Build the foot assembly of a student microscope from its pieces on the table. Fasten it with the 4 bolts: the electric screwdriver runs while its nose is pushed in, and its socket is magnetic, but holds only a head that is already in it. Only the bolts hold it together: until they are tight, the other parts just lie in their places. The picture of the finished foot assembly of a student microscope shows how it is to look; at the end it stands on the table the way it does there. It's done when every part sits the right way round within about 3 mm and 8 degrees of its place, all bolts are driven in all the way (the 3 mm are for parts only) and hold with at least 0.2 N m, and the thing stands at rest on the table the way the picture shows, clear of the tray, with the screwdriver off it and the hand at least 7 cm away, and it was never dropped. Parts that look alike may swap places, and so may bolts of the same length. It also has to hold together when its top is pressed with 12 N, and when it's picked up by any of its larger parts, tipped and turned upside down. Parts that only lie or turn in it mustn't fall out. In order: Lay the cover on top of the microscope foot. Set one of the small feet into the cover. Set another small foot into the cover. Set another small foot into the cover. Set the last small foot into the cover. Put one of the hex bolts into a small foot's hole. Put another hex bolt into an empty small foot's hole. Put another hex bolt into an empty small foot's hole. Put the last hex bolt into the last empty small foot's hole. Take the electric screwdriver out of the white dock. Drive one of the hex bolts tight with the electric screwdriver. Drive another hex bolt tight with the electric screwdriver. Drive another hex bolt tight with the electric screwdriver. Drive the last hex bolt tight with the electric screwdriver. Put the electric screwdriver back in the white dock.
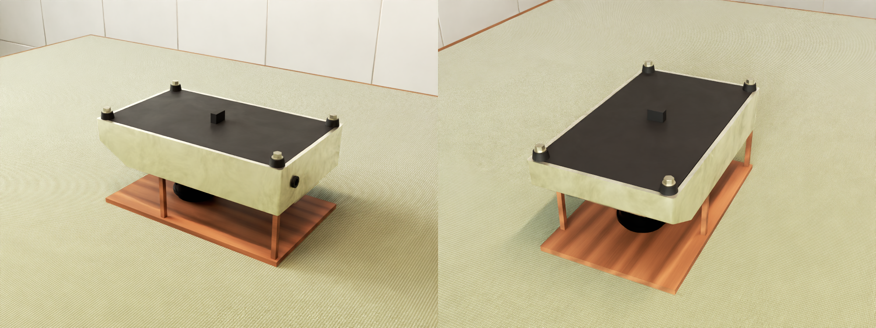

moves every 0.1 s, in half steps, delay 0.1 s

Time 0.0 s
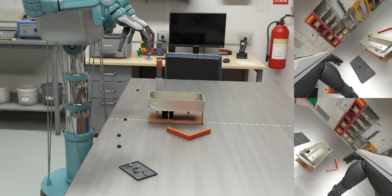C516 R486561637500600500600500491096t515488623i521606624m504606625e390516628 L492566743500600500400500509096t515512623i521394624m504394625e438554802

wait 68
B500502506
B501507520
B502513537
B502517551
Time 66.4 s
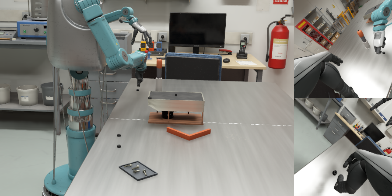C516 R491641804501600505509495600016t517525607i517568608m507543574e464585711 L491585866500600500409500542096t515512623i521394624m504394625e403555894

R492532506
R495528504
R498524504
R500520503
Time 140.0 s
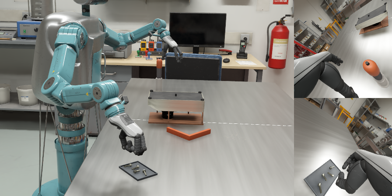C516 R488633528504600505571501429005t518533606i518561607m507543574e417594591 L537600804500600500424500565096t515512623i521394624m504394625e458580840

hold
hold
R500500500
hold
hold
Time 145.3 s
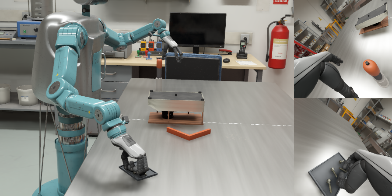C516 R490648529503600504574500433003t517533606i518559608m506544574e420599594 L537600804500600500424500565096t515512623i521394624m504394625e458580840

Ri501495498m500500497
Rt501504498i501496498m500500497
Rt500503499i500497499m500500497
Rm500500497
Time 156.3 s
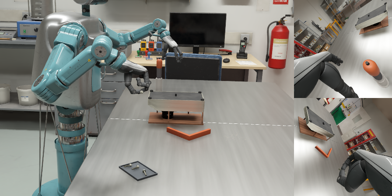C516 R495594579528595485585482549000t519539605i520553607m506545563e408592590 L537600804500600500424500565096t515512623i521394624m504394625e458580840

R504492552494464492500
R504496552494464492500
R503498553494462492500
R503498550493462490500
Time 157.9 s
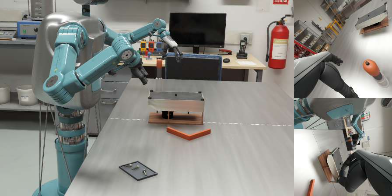C516 R500594622554583514494487599000t519539605i520553607m506545563e419593590 L537600804500600500424500565096t515512623i521394624m504394625e458580840

R505512546497462490500
R506510548497462490500
R505510549499464488500
R504512552500464490500
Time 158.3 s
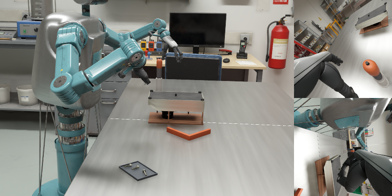C516 R502596633555579527467491594000t519539605i520553607m506545563e425593590 L537600804500600500424500565096t515512623i521394624m504394625e458580840

R504514552500464490500
R505516549500464490500
R506518548502464489500
R506518548502462489500
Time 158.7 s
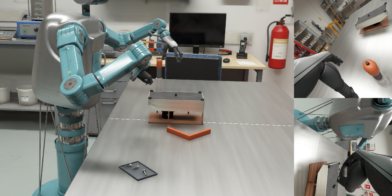C516 R502599644552575541443494582000t519539605i520553607m506545563e433595593 L537600804500600500424500565096t515512623i521394624m504394625e458580840

R508522550502464489500
R510532553503464490500
R512542552501468492500
R512550542500478493500
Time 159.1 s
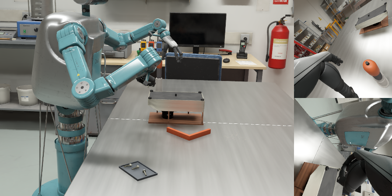C516 R504604655544571555423498564000t519539605i520553607m506545563e442599599 L537600804500600500424500565096t515512623i521394624m504394625e458580840

R509548528499488496500
R505530514
hold
hold
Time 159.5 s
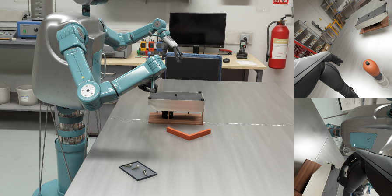C516 R505612660542570559418500558000t519539605i520553607m506545563e445603604 L537600804500600500424500565096t515512623i521394624m504394625e458580840

hold
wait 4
R500502500501500502500
R498504501504502505500
R498508501505504506500
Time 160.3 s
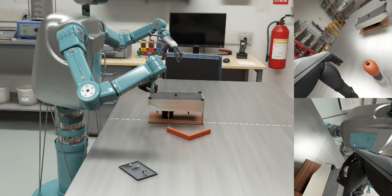C516 R505612660541570559419500558000t519539605i520553607m506545563e445603604 L537600804500600500424500565096t515512623i521394624m504394625e458580840

R500510500
R502512499
R503510500
R501508502
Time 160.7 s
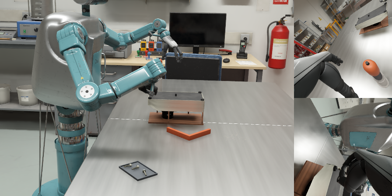C516 R505614660541570559420496559000t519539605i520553607m506545563e444604605 L537600804500600500424500565096t515512623i521394624m504394625e458580840

R500506500
R500504500
R501504502
hold
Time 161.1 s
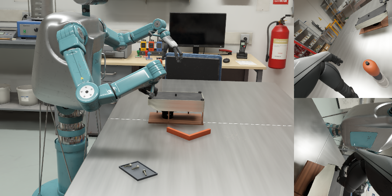C516 R506615660541570559420497559000t519539605i520553607m506545563e444605605 L537600804500600500424500565096t515512623i521394624m504394625e458580840

R501502502
R503502500
R502502499508500494500
R499500498516500488500
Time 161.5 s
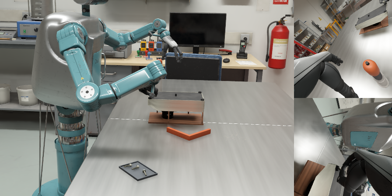C516 R506616661541569560420497559000t519539605i520553607m506545563e444605605 L537600804500600500424500565096t515512623i521394624m504394625e458580840

R498500497523500485500i500495497
R498500497527500482500
R499502496528500481500
R498502494527500479500
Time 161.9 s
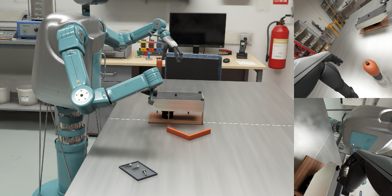C516 R506615660548553570419496559000t519539605i519552606m506545563e439608606 L537600804500600500424500565096t515512623i521394624m504394625e458580840

R496502495527500479500
R496502495527500482500
R496502495525500483500
R496504495523500485500
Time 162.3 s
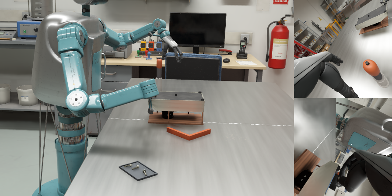C516 R505615659554531578419496558000t519539605i519552606m506545563e434612609 L537600804500600500424500565096t515512623i521394624m504394625e458580840

R498504497514500489500
R500504500
hold
R500502500
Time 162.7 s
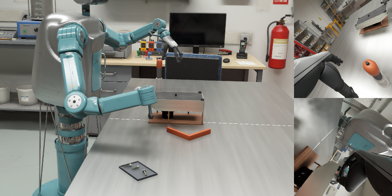C516 R505615659556521580418496558000t519539605i519552606m506545563e432615612 L537600804500600500424500565096t515512623i521394624m504394625e458580840

hold
hold
Rt501503500
Rt500501500i500498499
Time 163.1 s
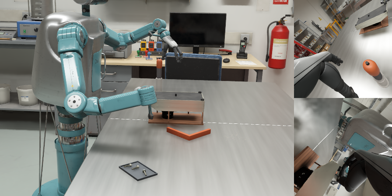C516 R505615659556521580418496558000t519539605i519552606m506545563e432615612 L537600804500600500424500565096t515512623i521394624m504394625e458580840

Rt500499500i500501500
hold
Rt500498500i500502500
Rt500497500i500503500
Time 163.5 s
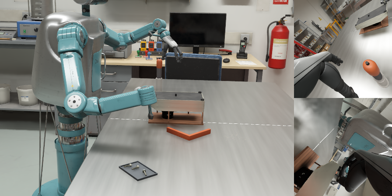C516 R505615659556521580418496558000t519539605i519553607m506545563e432615612 L537600804500600500424500565096t515512623i521394624m504394625e458580840

Ri500504500m500499502
Rt499499500i499503500m500499505
Rt499499501i499502501m500498507
Rt499496501i499505501m500499507
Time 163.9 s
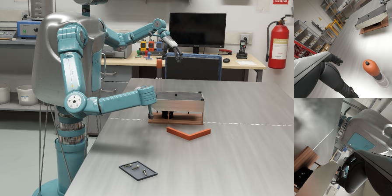C516 R505615659556521580418496558000t518536606i519557607m506544566e432615612 L537600804500600500424500565096t515512623i521394624m504394625e458580840

Rm500498504
Rm500499503
Rm500500502
R495496494498500501500t499495500i499505500m500500502
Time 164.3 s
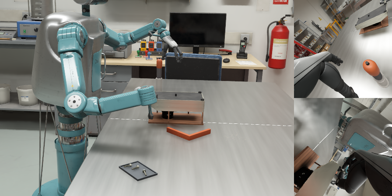C516 R505615659556521580418496558005t518532606i518562608m506542571e432615612 L537600804500600500424500565096t515512623i521394624m504394625e458580840

R489488483497500502500t500498500i500501500m500501502
R488482481490498507500t499495501i499504500e494482472
R490482487483498511500t500499500i500501500m500501501
R493482490478498514500t500497500i500503500
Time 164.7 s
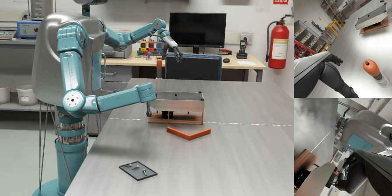C516 R503613656554527579418496557011t517529607i517565608m506543573e431613609 L537600804500600500424500565096t515512623i521394624m504394625e458580840

R493480490475496517500t500499499i500501500
R494478489472496516500t500498500i500502500
R496480491472496516500
R495484494477496515500
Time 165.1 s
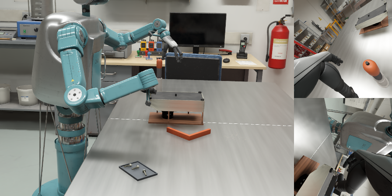C516 R502610654549547574417498556014t517527606i518567608m506543574e434607603 L537600804500600500424500565096t515512623i521394624m504394625e458580840

R497486492481496512500t500499500
R499492496489498506500
R499496498495500504500
hold
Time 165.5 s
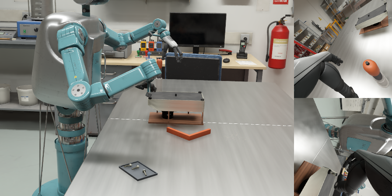C516 R501608653543559568416498555015t517526606i517568608m506543574e438602600 L537600804500600500424500565096t515512623i521394624m504394625e458580840

hold
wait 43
R502508503
R504520509
R508532514
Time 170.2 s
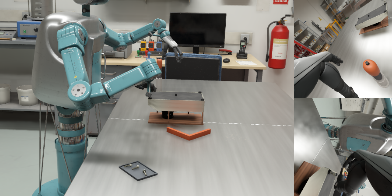C516 R501608653543559568417498555015t517526606i517568608m506543574e438602600 L537600804500600500424500565096t515512623i521394624m504394625e458580840

R509538516
R509534516
R508526514
R508520514
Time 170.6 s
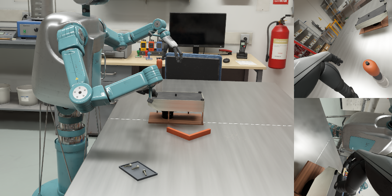C516 R503615656543559568417497555015t517526606i517568608m506543574e438605603 L537600804500600500424500565096t515512623i521394624m504394625e458580840

R509514516
R508508514t500505500i500495500
hold
R501500502i500495500
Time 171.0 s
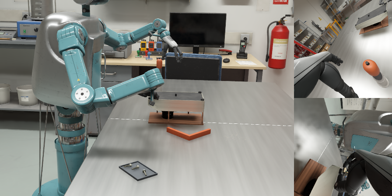C516 R505618659543559568417497555014t517526606i517567608m506543574e440607605 L537600804500600500424500565096t515512623i521394624m504394625e458580840

Ri500495500
Rt500501500i501495500
Rt500502500i501495500
Rt500503500i501495500
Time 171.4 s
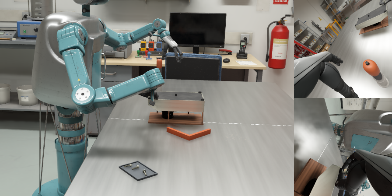C516 R505618659543559568417497555006t517531607i518561608m506543574e440607605 L537600804500600500424500565096t515512623i521394624m504394625e458580840

Rt500504500i500495500
R502498499t500500499i500499500
Rt500501498i500498498m500500499
Rt501503497i501496496m500500497
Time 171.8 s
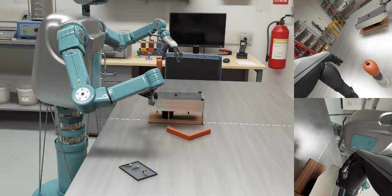C516 R505618659543559568417498555003t517533607i518557609m506543574e440607605 L537600804500600500424500565096t515512623i521394624m504394625e458580840

Ri501496497
Rt501504499i501495498m500500497
Rt500503499m500500497
Rm500500497
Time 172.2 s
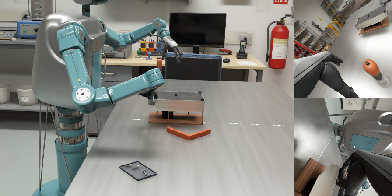C516 R505618659543559568417498555002t518533606i519558608m506544571e440607605 L537600804500600500424500565096t515512623i521394624m504394625e458580840

R499502498m500500497
R497502500m500500497
R496500501m500500497
R497500500m500500497
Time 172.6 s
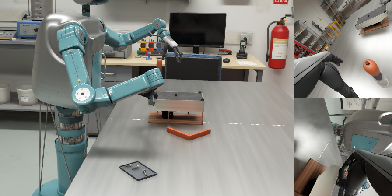C516 R505618659543559568417498555002t518533607i518557608m507544567e440607605 L537600804500600500424500565096t515512623i521394624m504394625e458580840

R499500498m500500497
R500500497m500501498
R502500496t500504498i501494497m500501498
R503500498t500505498m500501499
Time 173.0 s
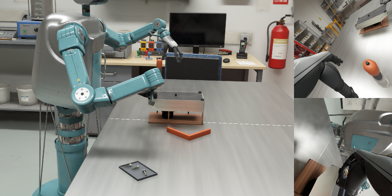C516 R504618659543559568417498555002t518534606i519556608m507544564e440607605 L537600804500600500424500565096t515512623i521394624m504394625e458580840

hold
R503502500
R502502503t501503498i501497499
Rm500500501
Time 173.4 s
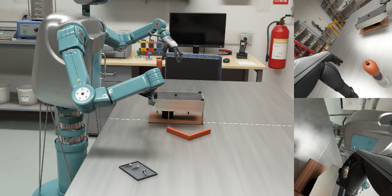C516 R505618659543559568417497555000t517535606i519554607m507545563e440606605 L537600804500600500424500565096t515512623i521394624m504394625e458580840

R501502504m500500502
hold
R498502504
hold
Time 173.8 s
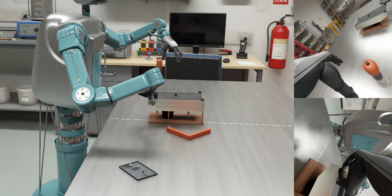C516 R505618659543559568417498555000t518534606i520554607m507545564e440606605 L537600804500600500424500565096t515512623i521394624m504394625e458580840

R497502502i500498500
Rt500504498m500499501
R497502500
hold
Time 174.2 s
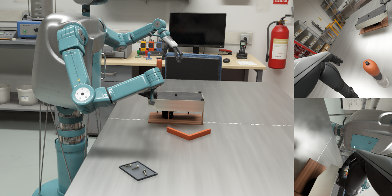C516 R505618659543559568417498555000t518534606i519554607m507545565e440607605 L537600804500600500424500565096t515512623i521394624m504394625e458580840

R500502500
hold
R503502500
R503504500
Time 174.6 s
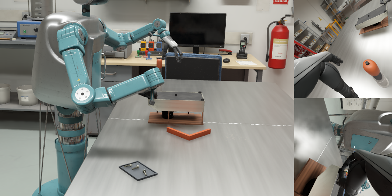C516 R504618659543559568417498555000t517534606i519554607m507544566e440606605 L537600804500600500424500565096t515512623i521394624m504394625e458580840

Rt501503498
R500504500t500501500i500499500
Rt500499500i500501500
Rt500498500
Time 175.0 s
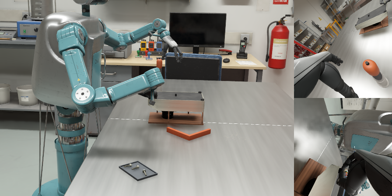C516 R505618659543559568417498555000t517535606i519554607m507544566e440606605 L537600804500600500424500565096t515512623i521394624m504394625e458580840

Rt500497500i500503500
Rt500497500i500503500
Rt500494500i499509501m500500501
Rt500492501i498515501m500500505
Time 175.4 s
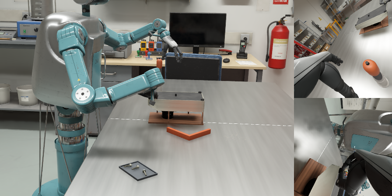C516 R505618659543559568417498555003t517532606i519556607m507544566e440607605 L537600804500600500424500565096t515512623i521394624m504394625e458580840

Rt500495500i498516501m500500506
Ri498510500m500500506
Ri499501500m500500504
R494494492i500497500
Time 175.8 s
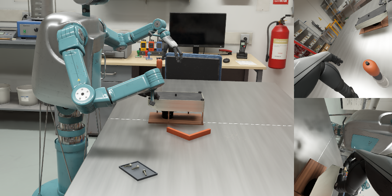C516 R505618659543559568417497555017t517525607i517572607m507544571e440607605 L537600804500600500424500565096t515512623i521394624m504394625e458580840

R488484481m500500502
R485470477i500498500
R486458478
R488458481
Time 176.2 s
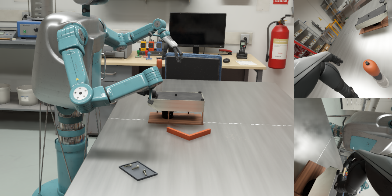C516 R503615656543559568417498555016t517526606i517569607m507544574e438605603 L537600804500600500424500565096t515512623i521394624m504394625e458580840

R492464486
R495478494
hold
hold
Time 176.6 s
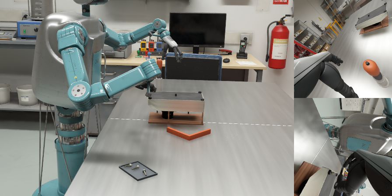C516 R501608653543559568417498555016t517526606i517568607m507544574e438602600 L537600804500600500424500565096t515512623i521394624m504394625e458580840

hold
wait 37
R500492497501502502500 L500494500
R500468487505508506500 L500478500
R499442478506516511500 L498460501
